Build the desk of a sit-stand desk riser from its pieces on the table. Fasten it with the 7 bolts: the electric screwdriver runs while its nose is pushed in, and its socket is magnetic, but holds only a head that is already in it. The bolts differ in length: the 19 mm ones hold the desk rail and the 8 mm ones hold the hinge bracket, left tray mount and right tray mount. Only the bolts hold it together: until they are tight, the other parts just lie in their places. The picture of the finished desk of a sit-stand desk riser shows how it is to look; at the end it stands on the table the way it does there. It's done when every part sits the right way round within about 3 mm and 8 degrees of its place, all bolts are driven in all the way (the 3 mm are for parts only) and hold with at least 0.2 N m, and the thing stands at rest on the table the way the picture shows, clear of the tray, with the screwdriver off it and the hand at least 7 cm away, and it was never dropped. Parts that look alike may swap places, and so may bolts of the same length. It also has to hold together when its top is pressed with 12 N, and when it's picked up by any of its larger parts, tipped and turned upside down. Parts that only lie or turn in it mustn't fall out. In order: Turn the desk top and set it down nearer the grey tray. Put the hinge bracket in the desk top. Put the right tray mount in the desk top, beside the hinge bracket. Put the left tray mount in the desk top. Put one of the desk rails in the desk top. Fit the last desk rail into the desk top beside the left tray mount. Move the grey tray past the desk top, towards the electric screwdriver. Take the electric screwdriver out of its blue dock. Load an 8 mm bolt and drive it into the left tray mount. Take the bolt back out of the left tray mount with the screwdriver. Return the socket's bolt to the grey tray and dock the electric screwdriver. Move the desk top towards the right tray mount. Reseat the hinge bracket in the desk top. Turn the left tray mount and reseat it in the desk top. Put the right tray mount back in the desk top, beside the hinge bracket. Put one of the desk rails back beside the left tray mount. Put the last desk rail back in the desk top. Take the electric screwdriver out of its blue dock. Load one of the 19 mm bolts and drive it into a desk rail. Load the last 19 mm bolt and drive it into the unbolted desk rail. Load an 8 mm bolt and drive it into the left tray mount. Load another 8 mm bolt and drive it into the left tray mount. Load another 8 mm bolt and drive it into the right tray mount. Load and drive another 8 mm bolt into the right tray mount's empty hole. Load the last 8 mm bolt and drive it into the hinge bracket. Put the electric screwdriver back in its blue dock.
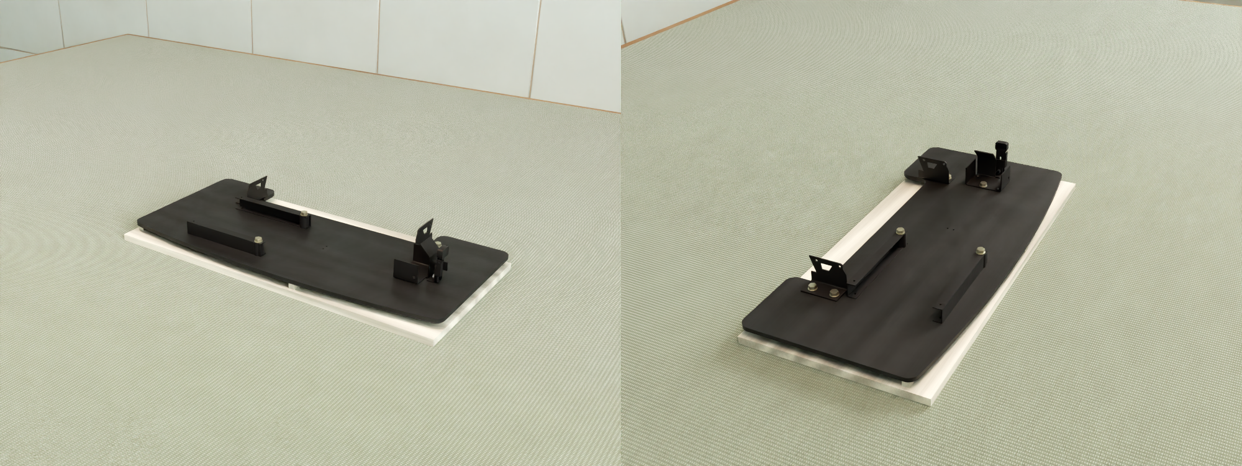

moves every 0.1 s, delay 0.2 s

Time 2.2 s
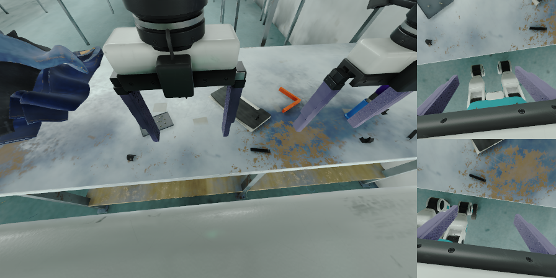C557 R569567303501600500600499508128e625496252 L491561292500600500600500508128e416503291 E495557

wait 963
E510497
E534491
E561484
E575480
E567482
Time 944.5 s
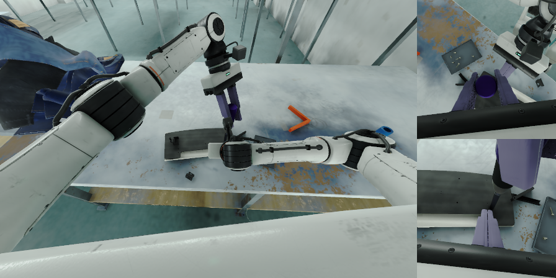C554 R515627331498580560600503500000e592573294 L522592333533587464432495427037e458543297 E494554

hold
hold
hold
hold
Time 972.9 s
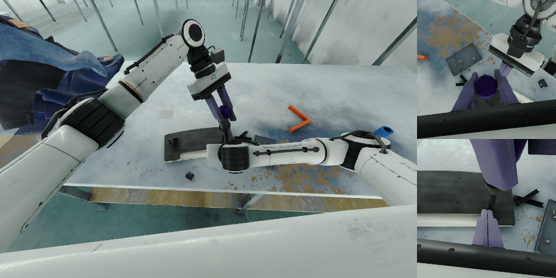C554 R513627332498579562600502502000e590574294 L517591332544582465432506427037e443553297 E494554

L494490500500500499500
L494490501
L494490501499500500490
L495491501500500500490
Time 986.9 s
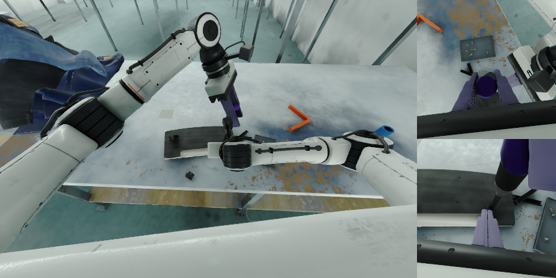C554 R514626332498579561600503499000e591574294 L525590334542589485467499406037e443553298 E494554

hold
hold
hold
hold
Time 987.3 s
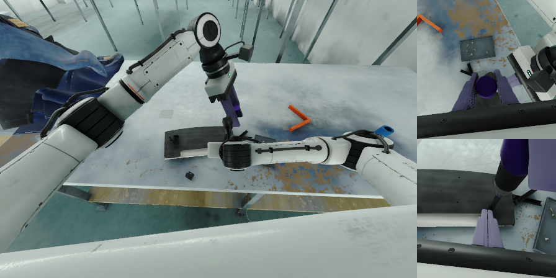C554 R514626332498579561600503499000e591574294 L525590334542589485467500406037e443553298 E494554

hold
hold
hold
hold
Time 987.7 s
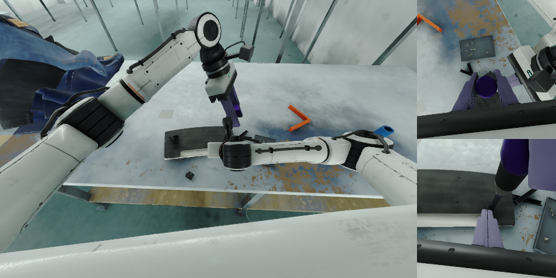C554 R514626332498579561600503499000e591574294 L525590334542590485467499406037e443553298 E494554

hold
hold
hold
hold
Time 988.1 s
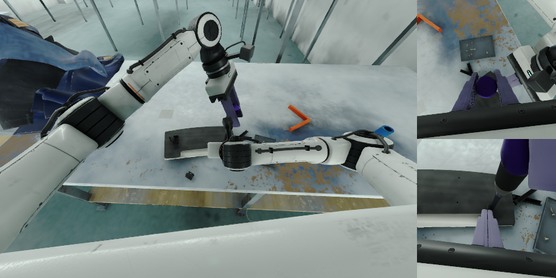C554 R514626332498579561600503499000e591574294 L525590334542590485467499406037e443552298 E494554

hold
hold
hold
hold
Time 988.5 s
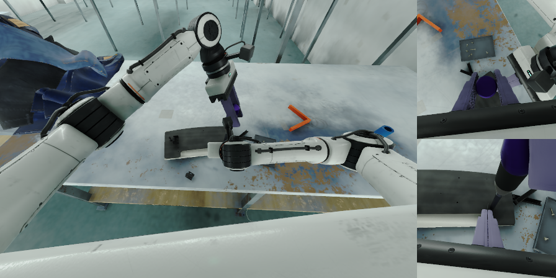C554 R514626332498579561600503499000e591574294 L525589334542589485467499406037e443552298 E494554

hold
hold
hold
hold
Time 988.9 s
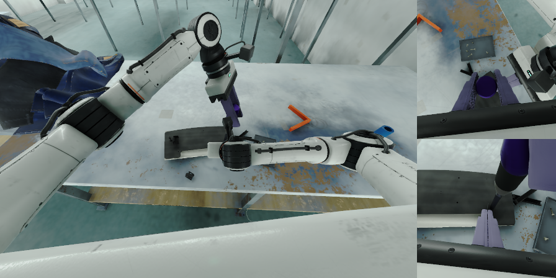C554 R515626332498579561600503499000e591574294 L525590334542590485467499406037e443553298 E494554

hold
hold
hold
hold
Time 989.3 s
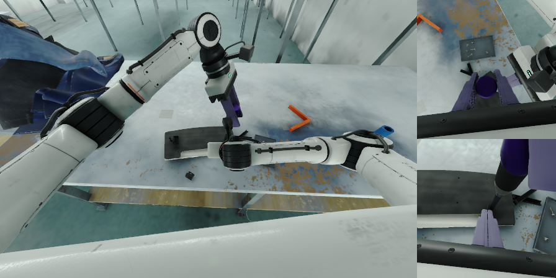C554 R515626332498579561600503499000e591574294 L525590334542589485467499406037e443553298 E494554

hold
hold
hold
hold
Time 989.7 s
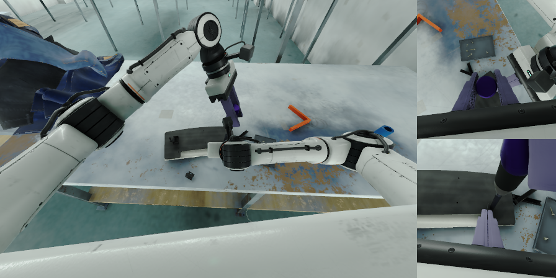C554 R515626332498579561600503499000e591574294 L525590334542589485467499406037e443553298 E494554

hold
hold
hold
hold
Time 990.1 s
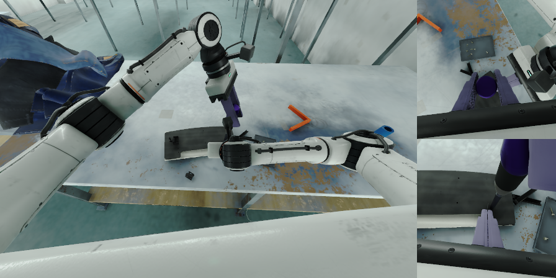C554 R515626332498579561600503499000e591574294 L525590334542590485467499406037e444552298 E494554

hold
hold
hold
R500513498 L499497499498500504500
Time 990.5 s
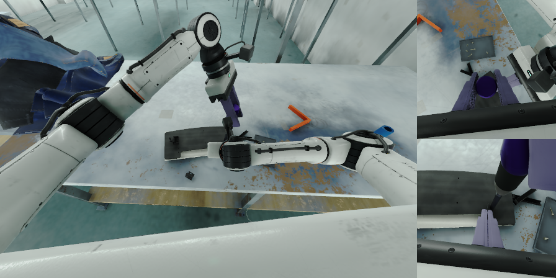C554 R515626332498579561600503499000e591574294 L525589334542589485467499406037e443553298 E494554

R500511498e500498499 L498497499498500503500
R500510498 L497497499498500503500
R500509498 L497498499498500503500
R500508498 L497498500498500502500
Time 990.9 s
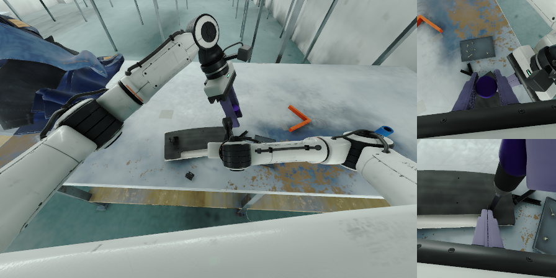C554 R515626332498580560600503499000e591574294 L525590334543589485467500406037e442554298 E494554

L496498500
L496499500498500502500
L496499500498500502500
L496499500498500502500
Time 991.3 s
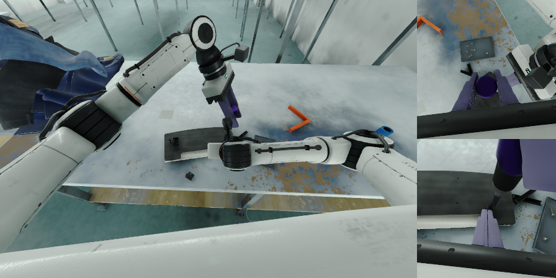C554 R514627332498580560600503500000e591573294 L524590334545588484467500406037e441554297 E494554

L496499499499500502500
L495499499499500502500
L496499500498500502500
L497499500
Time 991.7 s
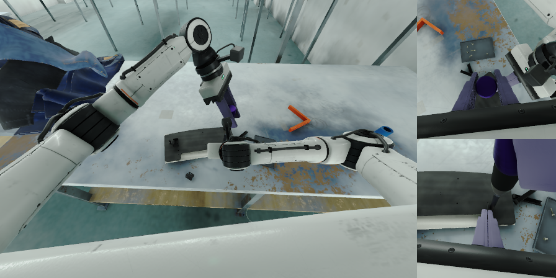C554 R514627332498580560600502500000e591573294 L523590334547587484467501406037e439556297 E494554

L498500499
hold
hold
hold
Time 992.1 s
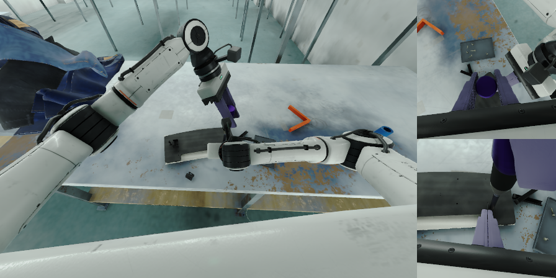C554 R514627332498580559600502501000e591573294 L522590334548586484466501406037e439556297 E494554

hold
hold
L498499500499500504490
L498499500499500504490
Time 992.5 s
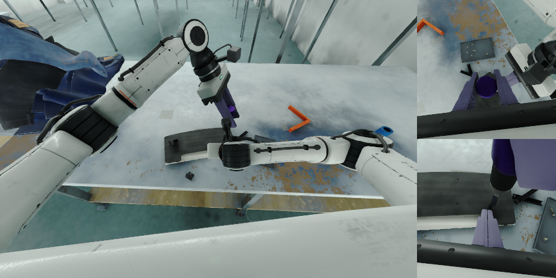C554 R514627332498580559600502501000e591573294 L522590334548586483466501406037e438556297 E494554

L498500500499500504490
L498500500499500504490
hold
hold
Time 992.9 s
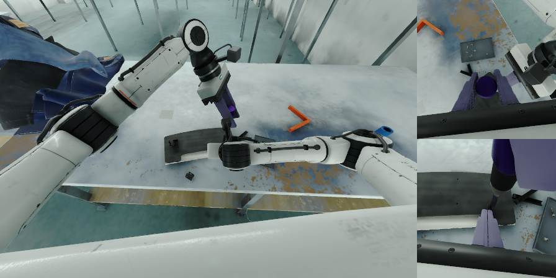C554 R514627332498580559600502501000e591573294 L522590334548586483466501406037e438556297 E494554

hold
hold
hold
hold
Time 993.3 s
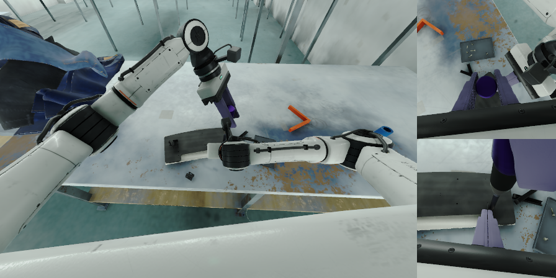C554 R514627332498581559600501501000e591573294 L522590334548586483466501406037e438556297 E494554

hold
hold
hold
hold
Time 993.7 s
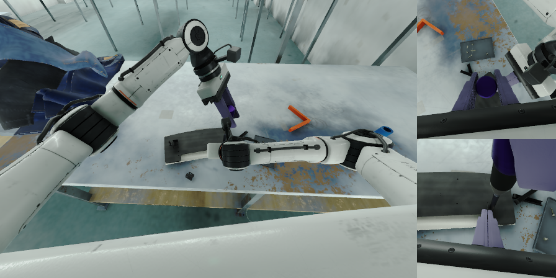C554 R514627332498581559600502501000e591573294 L522590334548586483466501406037e438556297 E494554

hold
R501505499500500500514
hold
hold
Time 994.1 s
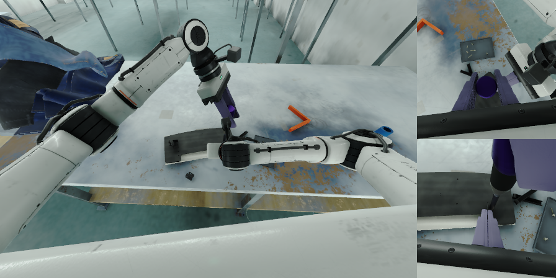C554 R514627332499581559600501501000e591573294 L522590334548586483466500406037e439556297 E494554

hold
hold
R503502497
R504497494500500500516
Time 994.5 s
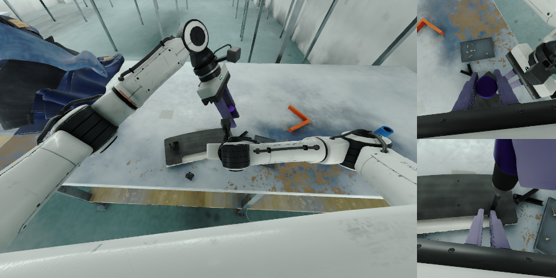C554 R514627331498580559600502501014e590573294 L522591334548586483466500406037e438556297 E494554

R503492491
R500488490500500500510
R500487489 L499499500500500503500
R500488490
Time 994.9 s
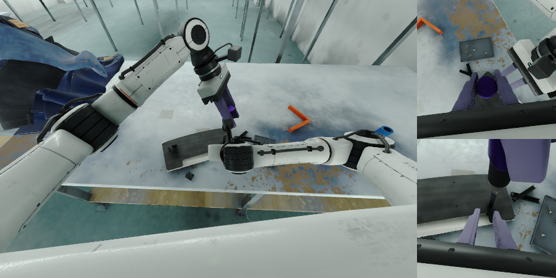C554 R515625329498580560600502501039e591573294 L522590334547587482466499406037e439556297 E494554

R500492494 L500499499500500503500
R500497497
hold
hold
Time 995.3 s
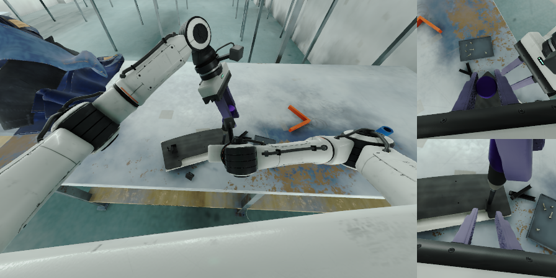C554 R515620325498580559600502501040e591573294 L522590334545587482466498406037e440555297 E494554

hold
L500500500
hold
hold
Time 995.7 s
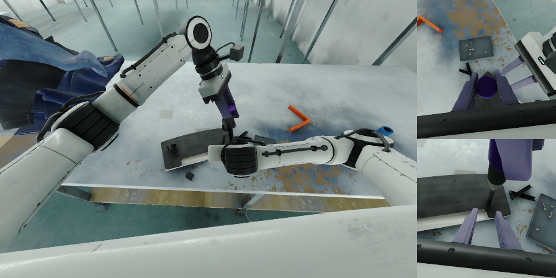C554 R515620325498580559600502501040e591573294 L522590334545587483466499406037e440555297 E494554

hold
hold
hold
hold
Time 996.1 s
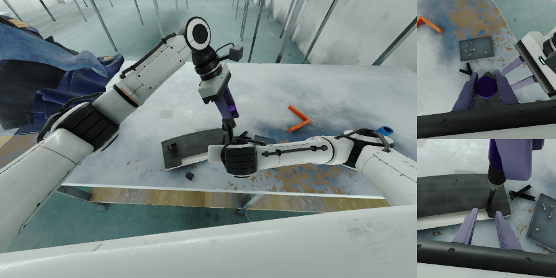C554 R515620325498580559600502501040e591573294 L522590334546587483467499406037e439555297 E494554

hold
L499500500500500502500
hold
hold
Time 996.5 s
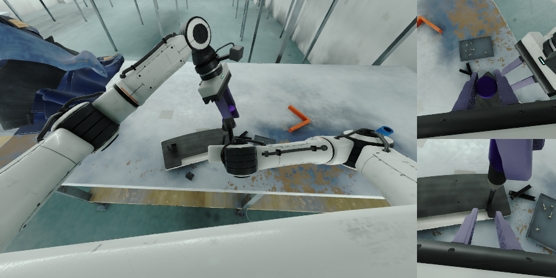C554 R515620325498580559600502501040e591573294 L522590334546587483467499406037e440555297 E494554

hold
hold
hold
hold
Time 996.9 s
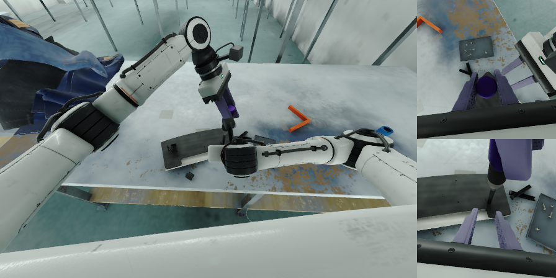C554 R515620325498580559600502501040e591573294 L522590334546587483467499406037e440555297 E494554

hold
hold
hold
hold
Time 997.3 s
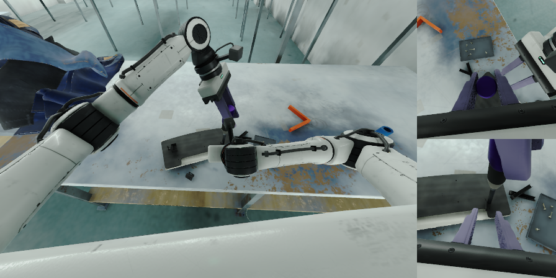C554 R515620325498580559600502501040e591573294 L522590334546587483467499406037e439555297 E494554

hold
hold
hold
hold
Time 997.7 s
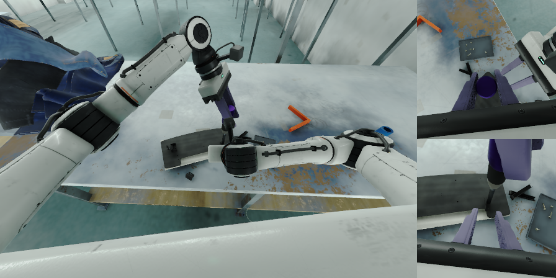C554 R515620325498580559600502501040e591573294 L522590334545587483467499406037e440555297 E494554

L500500499
hold
hold
hold
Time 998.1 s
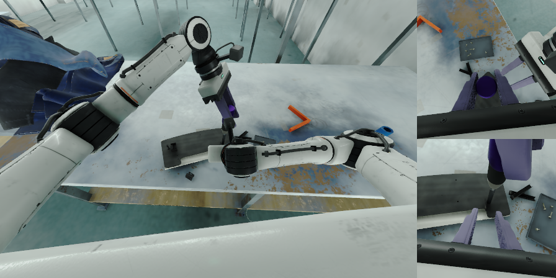C554 R515620325498580559600502501040e591573294 L522590334545587483467499406037e440555297 E494554

hold
hold
hold
hold
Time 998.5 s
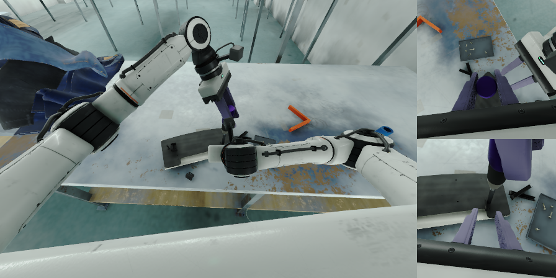C554 R515620325498580559600502501040e591573294 L522590334546587483467499406037e440555297 E494554

hold
hold
hold
hold
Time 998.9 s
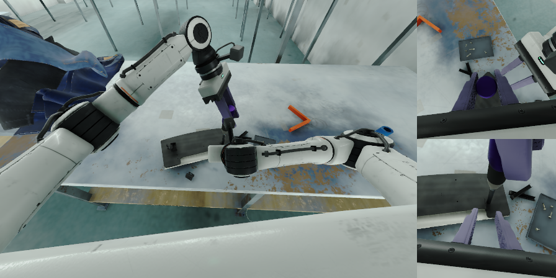C554 R515620325498580559600502501040e591573294 L522590334545588483466498406037e440555297 E494554

hold
hold
hold
hold
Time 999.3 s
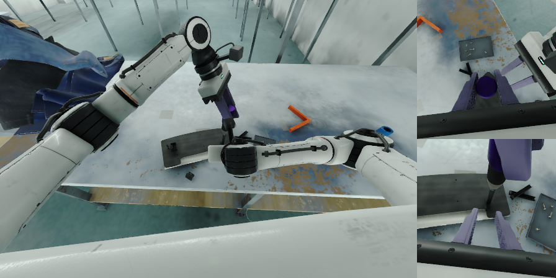C554 R515620325498580559600502501040e591573294 L522590334546587483467499406037e440555297 E494554

hold
hold
hold
L500500500
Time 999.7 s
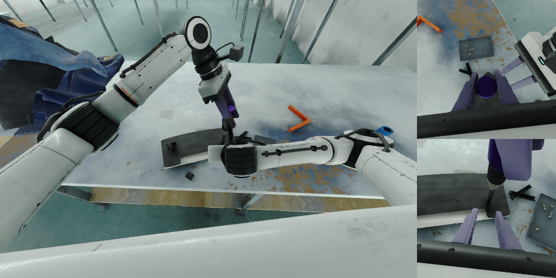C554 R515620325498580559600502501040e591573294 L522590334545587482467499406037e440555297 E494554

hold
hold
hold
hold
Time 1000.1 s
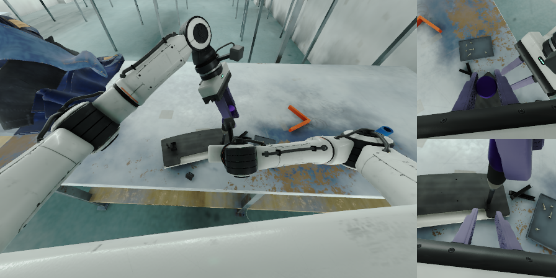C554 R515620325498580559600502501040e591573294 L522590334546587483467499406037e440555297 E494554

hold
hold
hold
hold
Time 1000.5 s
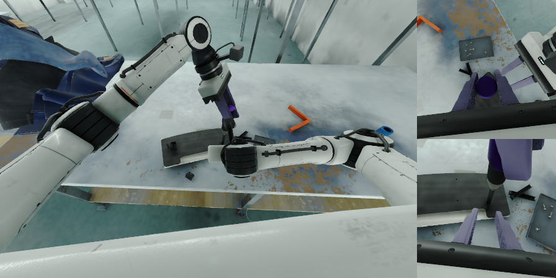C554 R515620325498580559600502501040e591573294 L522590334545587483467499406037e440555297 E494554

hold
hold
hold
hold
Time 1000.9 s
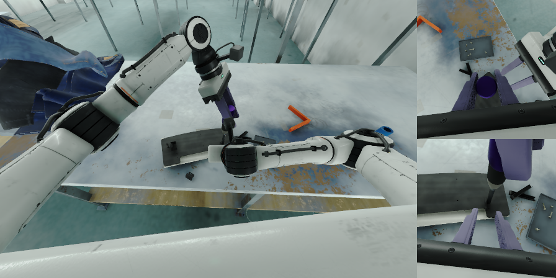C554 R515620325498580559600502501040e591573294 L522590334545587483467499406037e440555297 E494554

hold
hold
hold
hold
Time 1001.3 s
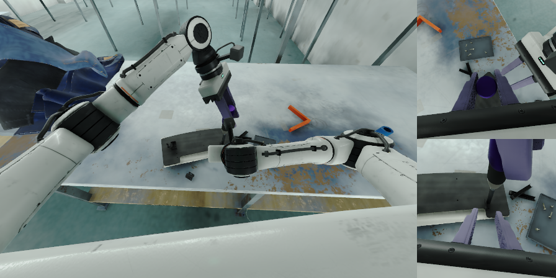C554 R515620325498580559600502501040e591573294 L522590334545588482466498406037e440555297 E494554

hold
hold
hold
hold
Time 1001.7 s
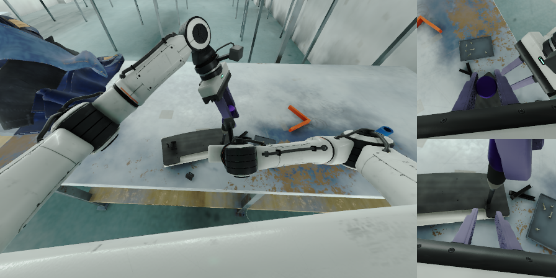C554 R515620325498580559600502501040e591573294 L522590334545587483467499406037e440555297 E494554

hold
hold
hold
hold
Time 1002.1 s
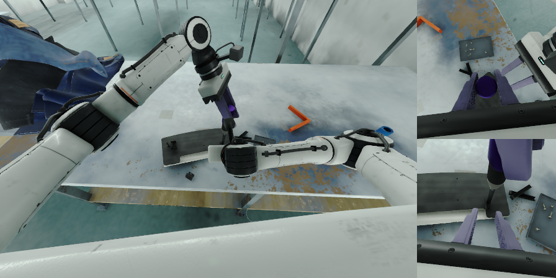C554 R515620325498580559600502501040e591573294 L522590334546587483467499406037e440555297 E494554

hold
hold
hold
hold
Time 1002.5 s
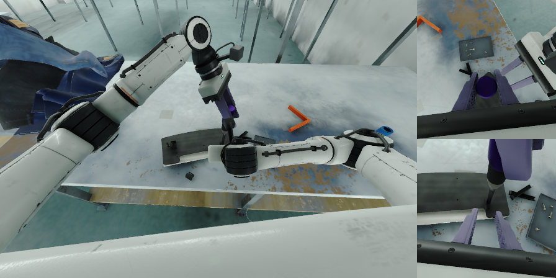C554 R515620325498580559600502501040e591573294 L522590334545587483467498406037e440555297 E494554

hold
hold
hold
hold
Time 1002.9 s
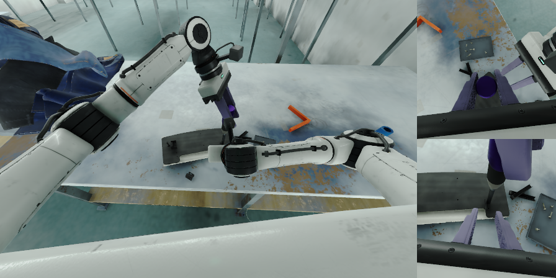C554 R515620325498580559600502501040e591573294 L522590334546587483467499406037e440555297 E494554

hold
hold
hold
hold
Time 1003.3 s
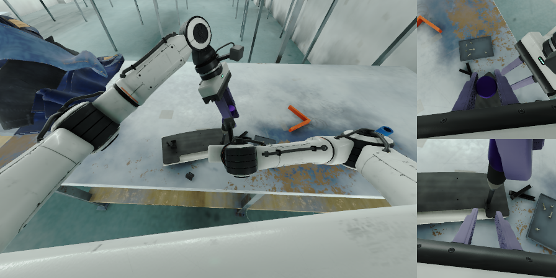C554 R515620325498580559600502501040e591573294 L522590334546587483467499406037e440555297 E494554

hold
hold
hold
hold
